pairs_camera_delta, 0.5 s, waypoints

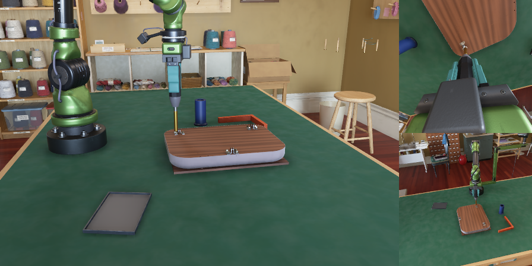R -68 -130 1013, 1 95 31, -8 31 -95, 32. Camera 375, -1 -95 -32

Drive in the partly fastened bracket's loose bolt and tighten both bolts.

position x=+1 y=+1 z=-3 grip=-31
